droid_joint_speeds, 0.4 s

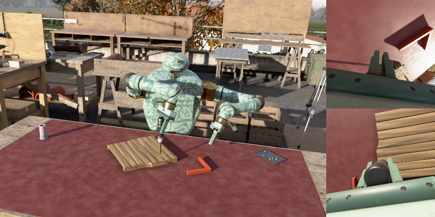R joints 136 8 -110 73 -118 117 -101, 629 -92 193, 19 -32 -93, -86 -50 0, 32. L joints 96 69 -79 129 103 -73 -36, 505 205 66, 29 -41 -86, 83 -33 44, 9. Torso joints 149. Base. Camera 2092 -129 826, -94 3 -33, 2 100 3

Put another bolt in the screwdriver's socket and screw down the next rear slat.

[0.00, 0.00, 0.00, 0.00, 0.00, 0.00, 0.00, 1.00, 0.09, 0.24, -0.03, -0.20, 0.38, -0.27, 0.95, 0.92, 0.000, 0.000, 0.000, 0.000]
